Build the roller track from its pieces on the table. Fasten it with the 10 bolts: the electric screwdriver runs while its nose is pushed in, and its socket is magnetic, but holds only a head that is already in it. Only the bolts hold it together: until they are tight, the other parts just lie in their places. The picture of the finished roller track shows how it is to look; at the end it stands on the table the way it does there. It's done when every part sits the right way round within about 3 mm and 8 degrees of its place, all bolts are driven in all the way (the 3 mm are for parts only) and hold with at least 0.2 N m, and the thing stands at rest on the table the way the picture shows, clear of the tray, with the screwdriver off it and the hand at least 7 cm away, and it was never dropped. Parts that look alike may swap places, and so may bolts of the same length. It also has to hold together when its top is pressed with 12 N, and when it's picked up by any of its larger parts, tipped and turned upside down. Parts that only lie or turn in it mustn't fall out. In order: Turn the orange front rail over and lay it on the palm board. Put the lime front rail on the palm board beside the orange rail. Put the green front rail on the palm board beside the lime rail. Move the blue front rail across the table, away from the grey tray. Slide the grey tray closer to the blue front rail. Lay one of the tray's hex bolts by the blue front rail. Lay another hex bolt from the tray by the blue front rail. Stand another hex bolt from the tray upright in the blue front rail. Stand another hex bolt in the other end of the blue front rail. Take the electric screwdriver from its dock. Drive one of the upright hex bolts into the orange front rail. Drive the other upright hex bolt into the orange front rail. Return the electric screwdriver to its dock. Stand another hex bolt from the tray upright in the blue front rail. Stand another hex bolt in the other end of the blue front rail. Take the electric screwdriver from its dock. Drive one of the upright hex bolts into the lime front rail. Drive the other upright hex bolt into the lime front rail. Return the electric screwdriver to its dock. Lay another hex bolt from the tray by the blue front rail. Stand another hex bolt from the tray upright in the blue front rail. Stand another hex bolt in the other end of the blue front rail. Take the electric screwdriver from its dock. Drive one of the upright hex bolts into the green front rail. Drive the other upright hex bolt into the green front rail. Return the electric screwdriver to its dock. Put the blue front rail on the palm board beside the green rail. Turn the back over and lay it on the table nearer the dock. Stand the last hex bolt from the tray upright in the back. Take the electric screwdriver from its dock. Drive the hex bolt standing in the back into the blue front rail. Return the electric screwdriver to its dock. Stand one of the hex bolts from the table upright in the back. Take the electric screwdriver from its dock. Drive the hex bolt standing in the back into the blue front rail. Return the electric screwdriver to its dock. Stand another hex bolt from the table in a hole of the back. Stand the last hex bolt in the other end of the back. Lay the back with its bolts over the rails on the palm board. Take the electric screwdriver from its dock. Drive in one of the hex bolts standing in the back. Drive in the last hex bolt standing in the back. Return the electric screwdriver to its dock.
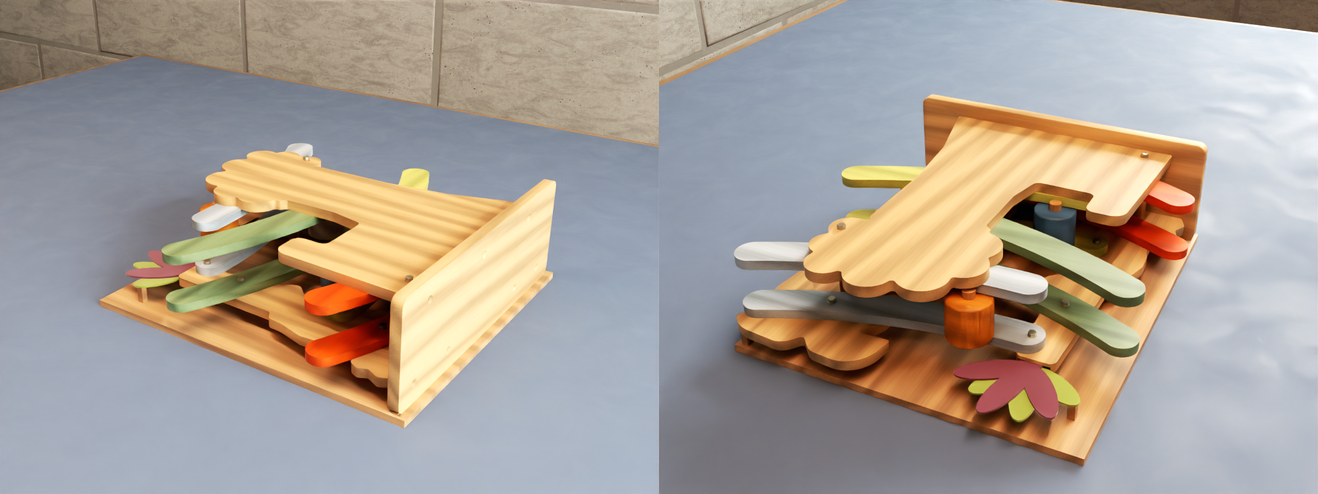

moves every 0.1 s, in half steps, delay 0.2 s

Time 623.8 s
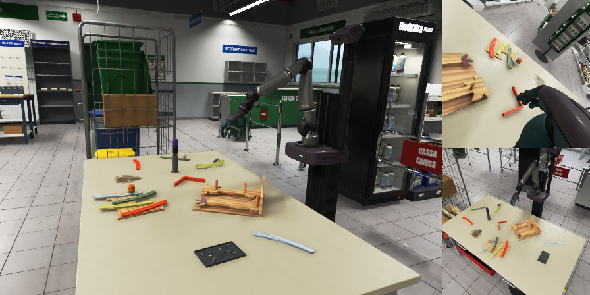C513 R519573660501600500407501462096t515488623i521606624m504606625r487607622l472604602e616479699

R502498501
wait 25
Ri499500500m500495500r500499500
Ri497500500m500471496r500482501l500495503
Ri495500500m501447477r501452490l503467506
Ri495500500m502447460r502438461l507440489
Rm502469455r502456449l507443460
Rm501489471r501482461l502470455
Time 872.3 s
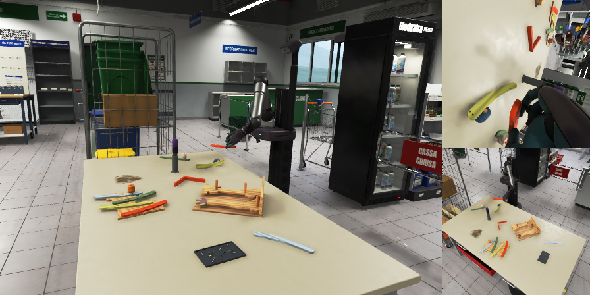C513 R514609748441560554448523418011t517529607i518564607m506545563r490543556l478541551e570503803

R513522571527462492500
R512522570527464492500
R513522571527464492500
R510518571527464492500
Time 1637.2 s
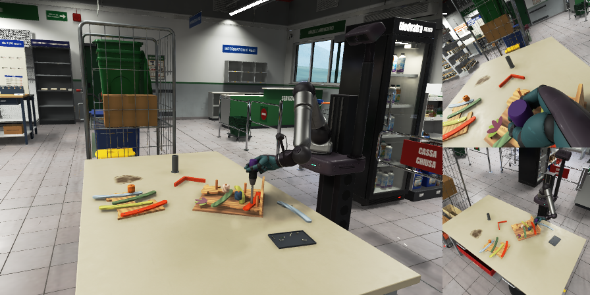C513 R532594568415551489487501599000t516543622i523557624m506557624r490544556l478542551e595512610

hold
hold
hold
Ri499493498
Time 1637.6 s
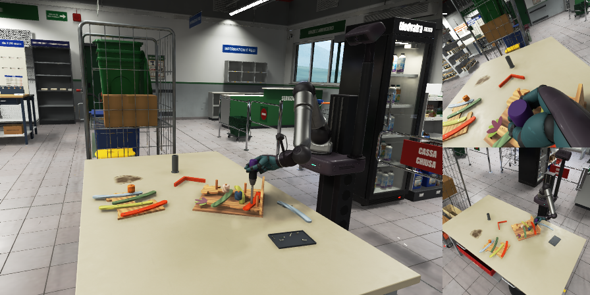C513 R532594568415551489487501599000t516543622i523556624m506557624r490544556l478542551e595512610

hold
Re477512506
hold
hold
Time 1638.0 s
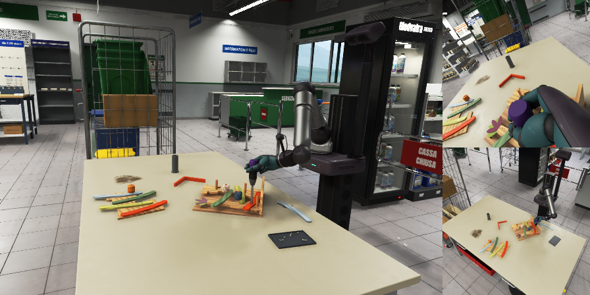C513 R532594568415551488487501599000t516543622i523557624m506557624r490544556l478542551e595512610

R501506503
hold
hold
hold
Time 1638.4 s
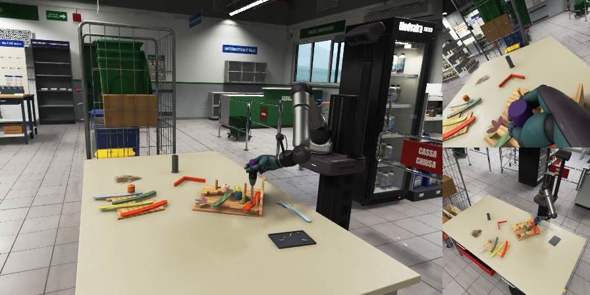C513 R532594568415551489487501599000t516543622i523557624m506557624r490544556l478542551e593513611

hold
hold
hold
R501506503i498492497
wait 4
Ri499493498
hold
hold
Rt500516494i499493498
R501504503t499513495i499495498m500494497
R501502503t499511496i499495499m500495498
R501498503t499510496i499496499m500496498
R501496503t498509497i499497499
R501494503t498508497m499497498
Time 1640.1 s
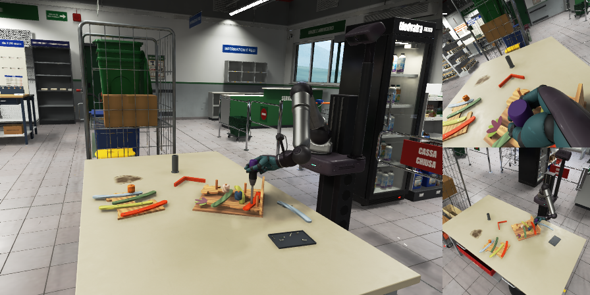C513 R532594568415551489487501599000t516542622i523557624m507557624r490544556l478542551e593512611

R501494503
R501492503t499507497
R501490503
R502488504i500497500
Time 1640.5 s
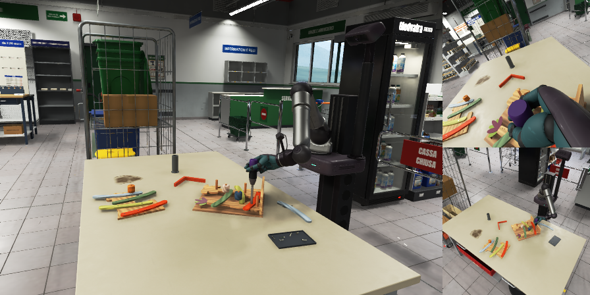C513 R532593568415551489487501599001t516542622i523558624m506558624r490544556l478542551e593512611

R502486504t499507498
hold
Rm500497498
hold
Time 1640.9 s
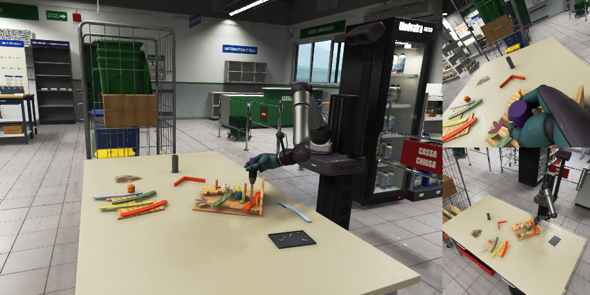C513 R532592568414551488487501599001t516541622i523558625m506557624r490544556l478542551e593511612

hold
Rt500508497
hold
hold
Rt500507498
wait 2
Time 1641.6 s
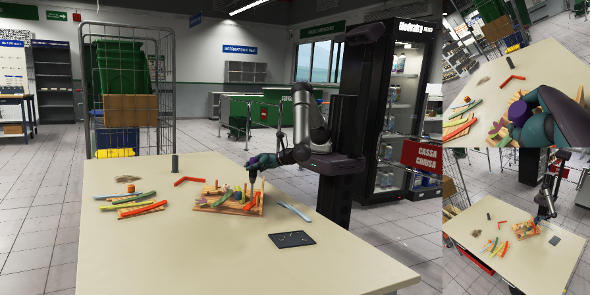C513 R532592568415551489487501599002t516541622i523558625m507558624r490544556l478542551e593511612

Ri499496498
Rt501508497
hold
Ri500498499
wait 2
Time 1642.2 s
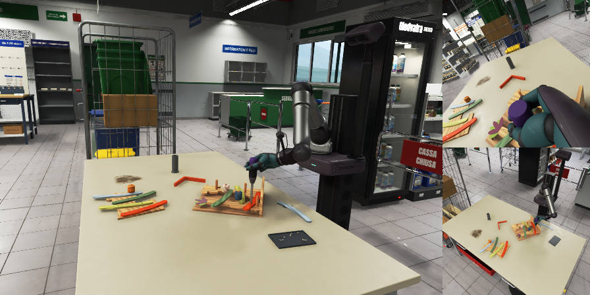C513 R532592568415551489487501599001t516542622i523557624m507558624r490544556l478542551e593511612

Rt500506498i499497500
hold
hold
hold
hold
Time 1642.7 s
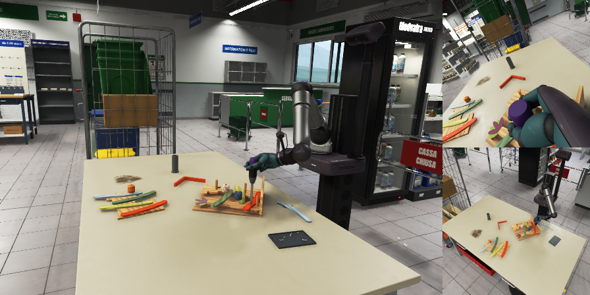C513 R532592568415551489487501599001t517542622i523559625m507558624r490544556l478542551e593511612

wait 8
Rm499497499
hold
hold
Ri500495498
hold
hold
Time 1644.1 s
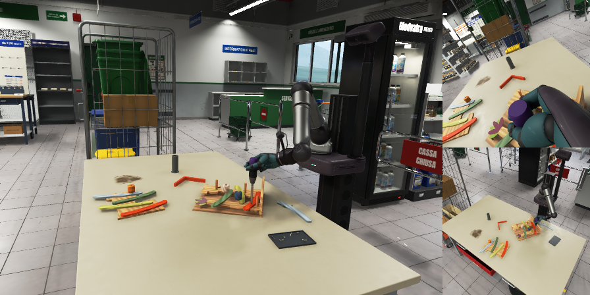C513 R532592568415551489487501599001t517542622i523559625m506558625r490544556l478542551e593511612

Ri499497499
hold
R500492507
R497484512
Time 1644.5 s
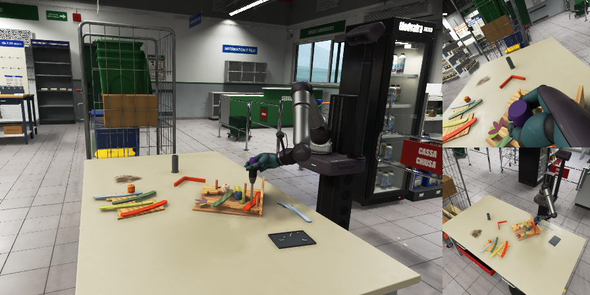C513 R532592568415551489487501599001t516542622i523557624m506558625r490544556l478542551e593511612

R487468527
R477454542
R465442563503500499500
R458436582
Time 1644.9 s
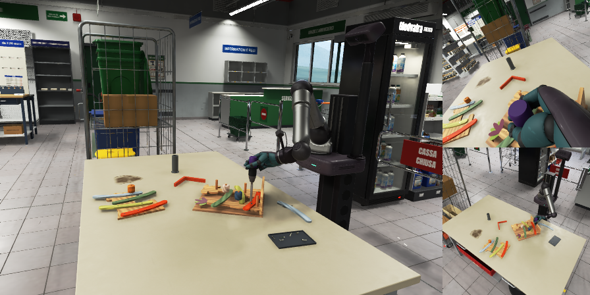C513 R530589570415551489487501599001t517542622i523558624m506558625r490544556l478542551e594508615

R450436599
R446440608
R439448611
R433452609
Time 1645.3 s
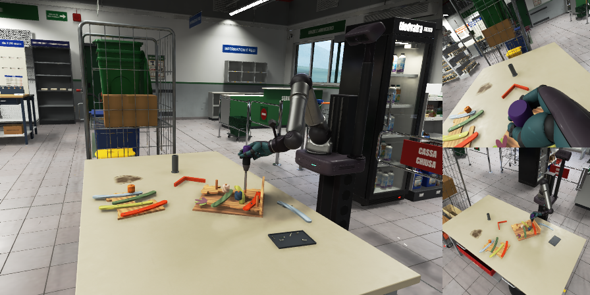C513 R524580582415551489487500599001t517542622i523558624m506558625r490544556l478542551e595501624

R431458608503502499500
R431460605
R434466605
R432470606500502500500m500496498
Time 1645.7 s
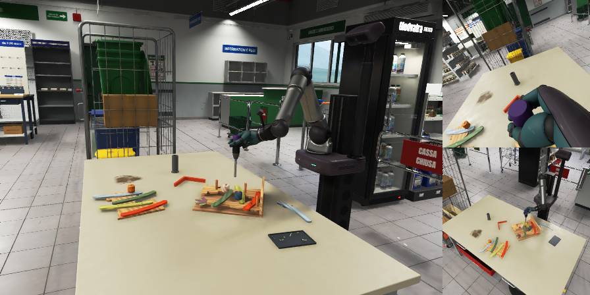C513 R511571603415551489487499599001t516542622i523558624m506558625r490544556l478542551e598493639

R431474608
R429474609i500497500
R425476606500502500500
R425478604m500497498
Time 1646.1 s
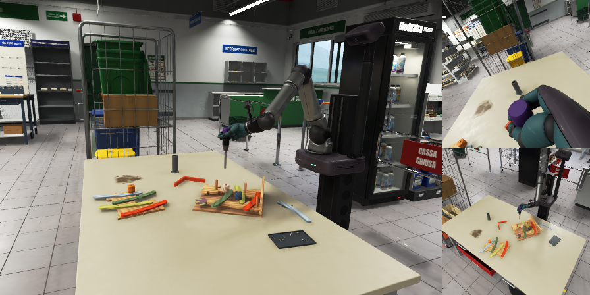C513 R499567621415551490488499599001t516542622i523558624m506558624r490544556l478542551e599491647

R426480602500502500500
R427484603500502500500i499496498
R425486604500504500500
R420490603
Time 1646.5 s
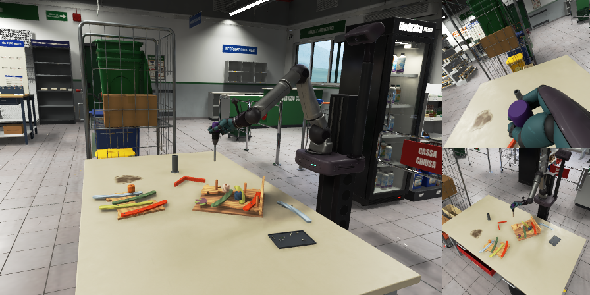C513 R486564638414551491489499599001t516542622i524558625m506558624r490544556l478542551e597491652

R417490601
R416488598500502500500i500498500
R417490596499502502500
R417494596499504502500
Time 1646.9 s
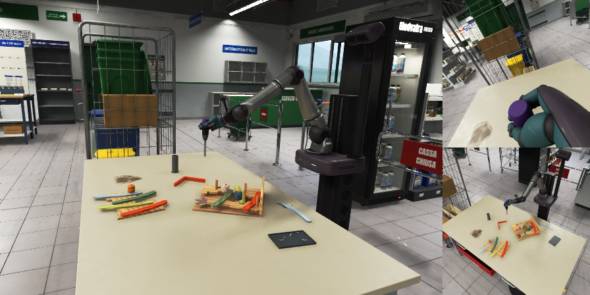C513 R471562656414551493491499600001t516542622i523557624m506558624r490544556l478542551e591494656

R418498599i499496499
R418500599500504500500t500507498
R415504600
R412506598499504502500
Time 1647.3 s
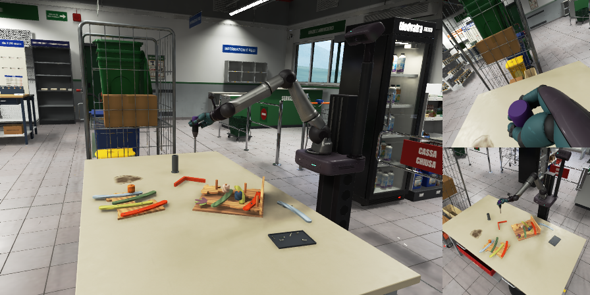C513 R457561673414551494493500600001t516542622i523558625m506558624r490544556l478542551e582500662

R413510596
R418514592499504502500
R427520586
R433526576
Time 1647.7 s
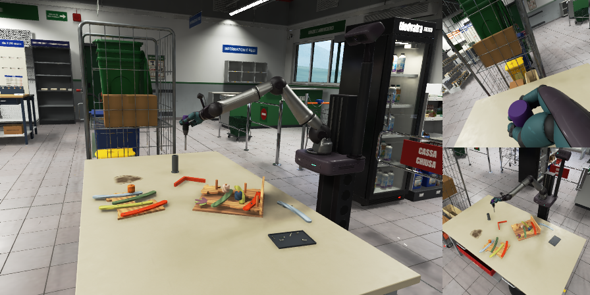C513 R441563690414550495494500600001t516542623i523558625m506558624r490544556l478542551e571511669

R443528561
R455528542499502502500
R472522527
R487516516
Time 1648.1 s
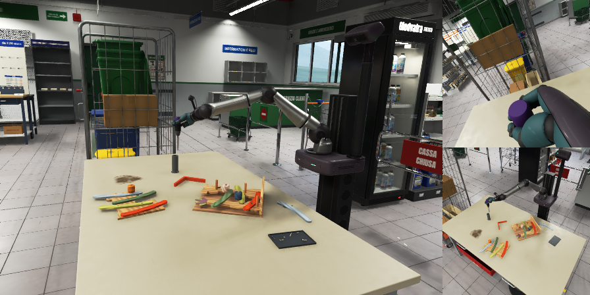C513 R430568703414550496495500600001t516542623i523558625m506558624r490544556l478542551e562524675

R497508508500500500500
R502502501
hold
hold
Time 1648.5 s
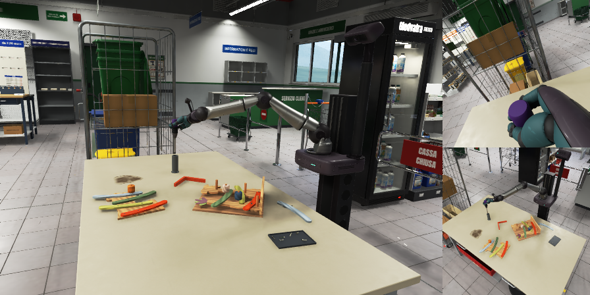C513 R427571706413550496496500600001t516542623i523558625m506558624r490544556l478542551e560527676

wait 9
Rt501508497
hold
hold
R503498499
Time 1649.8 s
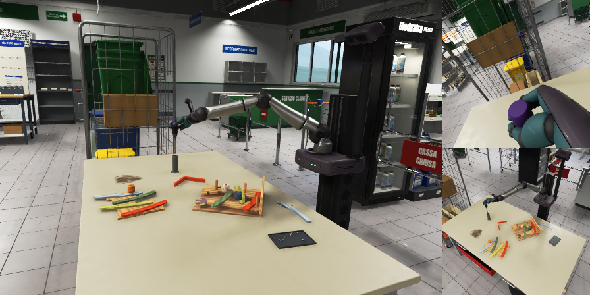C513 R427571706413550496496500600001t516542622i523558625m506558624r490544556l478542551e560527676

R506502499
R506512499498500499500
R507524497t500507498
R506534499499500497500
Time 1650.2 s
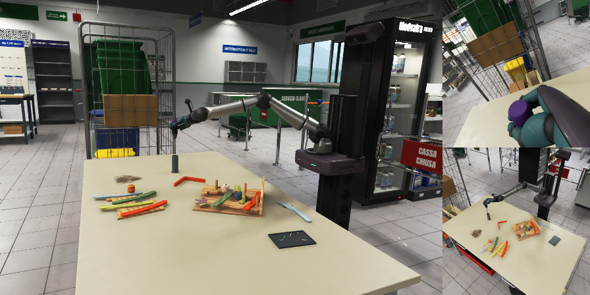C513 R427572706414550496496500600001t517542622i523558625m506558624r490544556l478542551e560527676

R504542498499500497500
R503548499
R502554501
R504562501m499497499
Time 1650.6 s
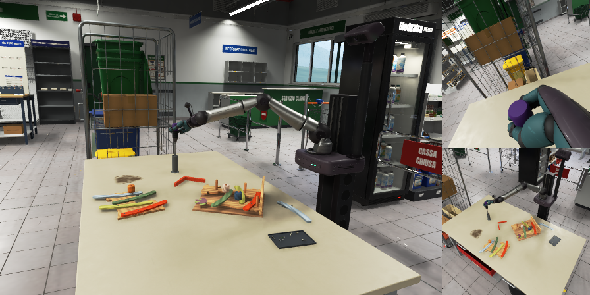C513 R427579706414551496496501600001t516542623i523558625m506558624r490544556l478542551e559530676

R504568501
R506566499t501508497
R506560499
R504546498
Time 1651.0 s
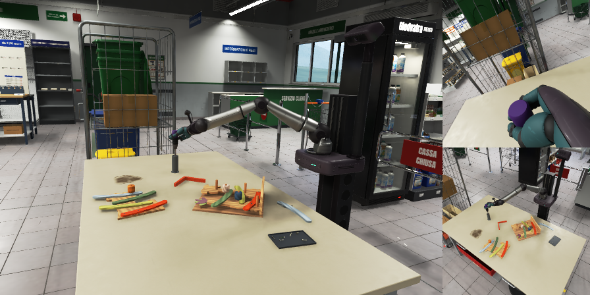C513 R427590706414551496496501600001t516542623i523558625m506558624r490544556l478542551e557533675

R504532498
R503520499
R503512499
hold
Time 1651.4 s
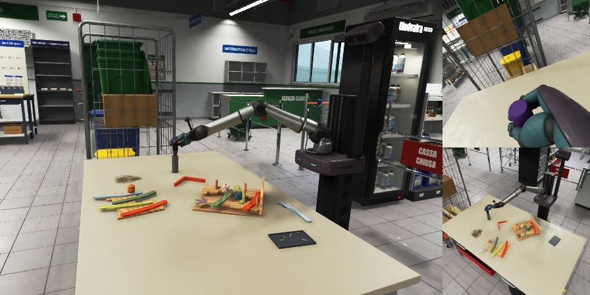C513 R427598706414551496496501600001t517542622i523558625m506558624r490544556l478542551e555538674

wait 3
Rt500507498
hold
hold
R503498499t500505498i500497499m500498499
Rt500502499i500499500m500499500
Rt500499500i500501500m500501500
Rt500497500i500504500m500504500
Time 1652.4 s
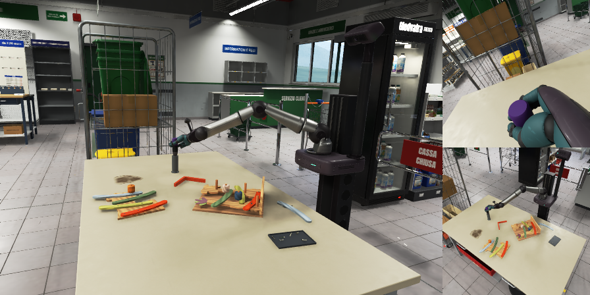C513 R427599706414551496496501600002t516542623i523558625m506558625r490544556l478542551e554539674

Rt500494500i500506500m500506500r500500501
Rt500477501i500516500m500516500r500500503l500499501
Rt499463501i500526501m500529500r500498506l501498505
Rt499471501i500523501m500522501r500496505l500499504
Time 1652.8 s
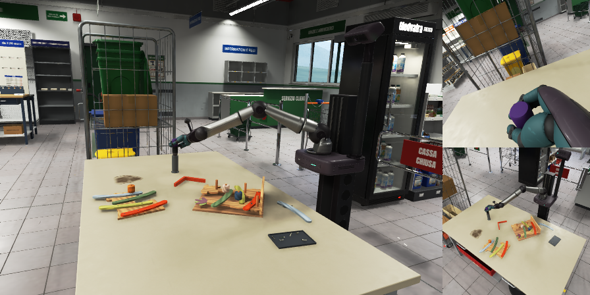C513 R427599706414551496496501600009t516538623i523562625m506562625r490543556l478542551e554539674

Rt499485500i500514500m500514500r500498505l500500504
Rr500498503l500499504
Rr500500503l501499504
Rr500500503
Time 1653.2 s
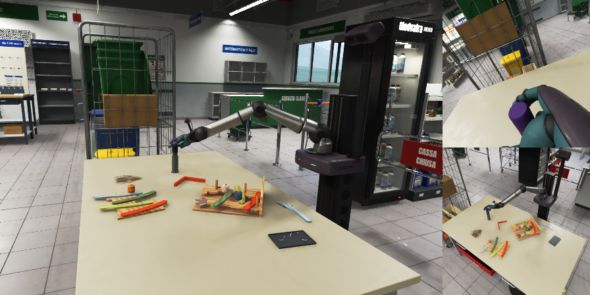C513 R427599706414551496496501600069t515505624i523589626m506588625r490540563l478540556e554539674

Rr500501503
hold
R506498499
R511496498
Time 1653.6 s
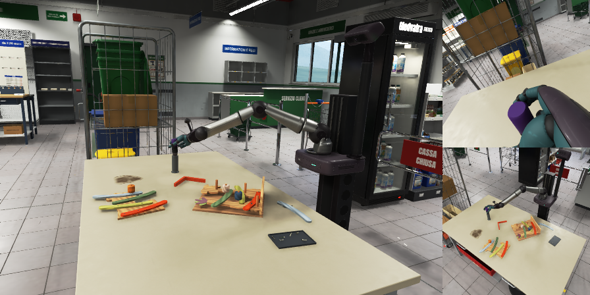C513 R427599706414551496496501600070t515505624i523589625m506589625r490540566l479539559e554539674

R521492497
R537484498
R553478499r500500499
R564474501e530430479
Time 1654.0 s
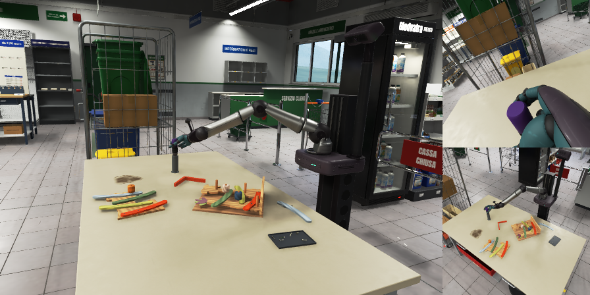C513 R429599705414551496496501600070t515505624i523589625m506589625r490541567l479539559e556536673

R563476503
R553482504
R536488504
R521494502
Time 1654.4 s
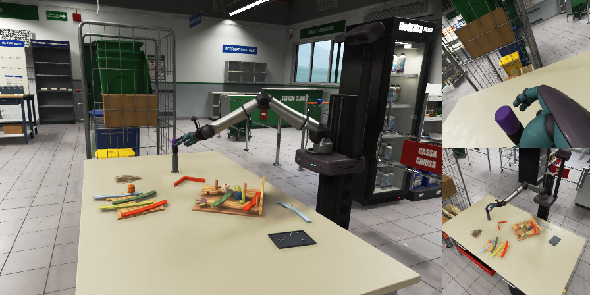C513 R439595706414551496496501600070t515505624i523589625m506589625r490541566l479539559e561524670

R509496501
hold
hold
hold
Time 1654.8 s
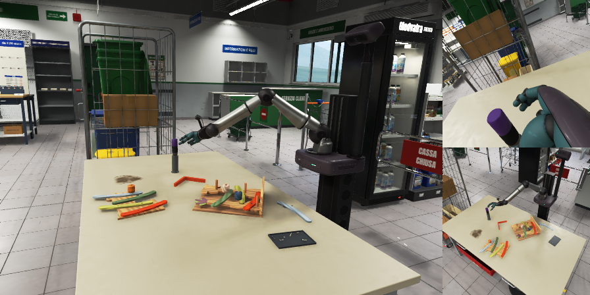C513 R442594706414551496496501600070t515505624i523589625m506589625r490541566l479539559e562522670

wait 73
R503492499
R504480501
R504460501
R506436502
R504426501
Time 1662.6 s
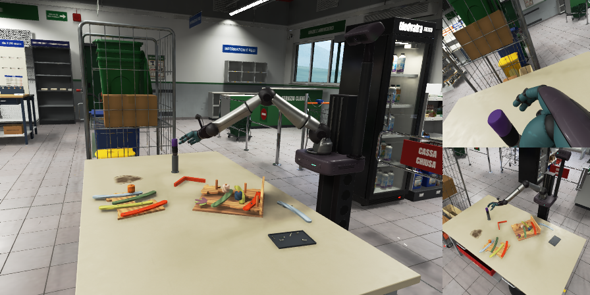C513 R442593706414551496496501600070t515505624i523589625m506589625r490541566l479539559e562522670

R503432502
R502452501
R500472500
hold
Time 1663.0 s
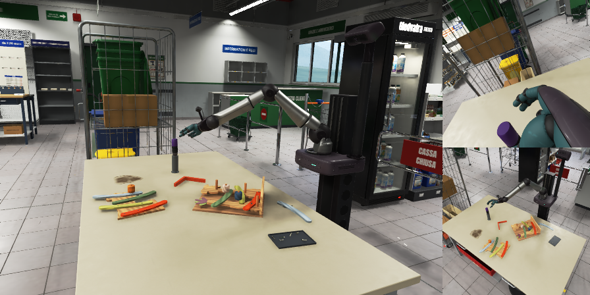C513 R443581707414551496496501600070t515505624i523589625m506589625r490541566l479539559e567515672

hold
R503498499
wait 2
B500504500
B500515499
B500530499
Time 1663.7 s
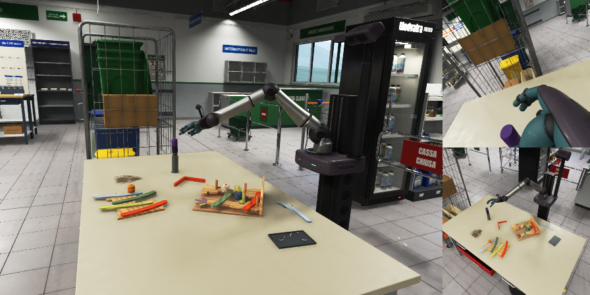C513 R442580706414551496496501600070t515505624i523589625m506589625r490541566l479539559e567515671

B500544498
B500554498
B501560498
B501562498
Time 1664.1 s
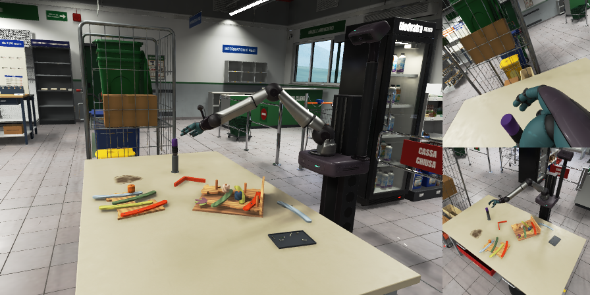C513 R447580697414551496496501600070t515505624i523589625m506589625r490541566l479539559e572515662

B501560498
B500554498
B500544498
B500532498
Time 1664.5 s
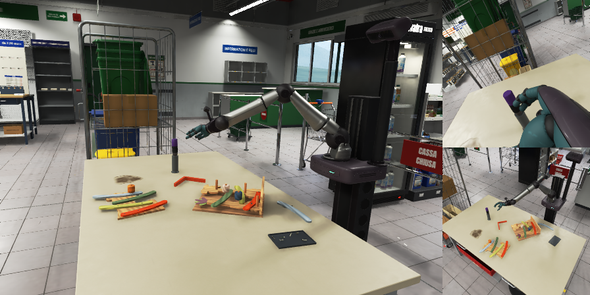C513 R458579672414551497497501600070t515505624i523589625m506589625r490541566l479539559e584515634

B500518499
hold
hold
hold
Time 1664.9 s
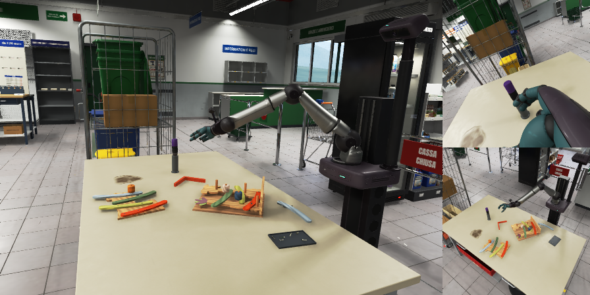C513 R463579661414551497497501600070t515505624i523589625m506589625r490541566l479539559e587515626

hold
hold
hold
hold
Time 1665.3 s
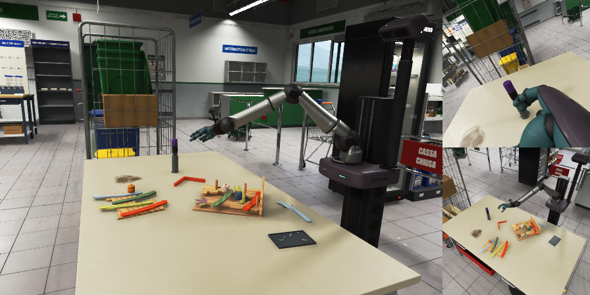C513 R463580662414551497497501600070t515505624i523589625m506589625r490541566l479539559e587515626

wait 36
Rt500499500i500502500m500498500
Rt500495500i498506500m499483494
Rt500489500i495512500m499466479
Rt500486499i494510500m500459457
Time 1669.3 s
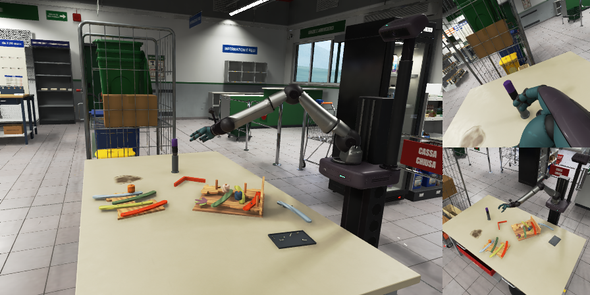C513 R463580662414551497497501600070t515503624i523592626m506584624r490541566l479539559e587515626

Rt500488499i494509498m501474460
Rm501489475
hold
Rm500499495
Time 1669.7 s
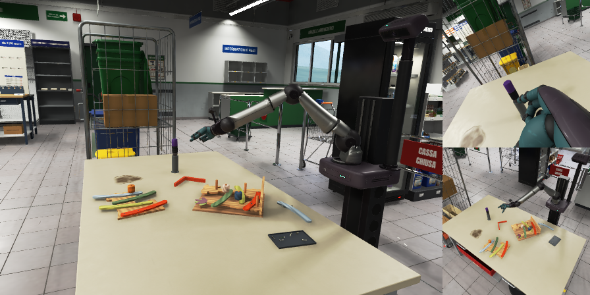C513 R463580662414551497497501600071t515489623i516603625m506545582r490541566l479539559e587515626

hold
hold
hold
hold
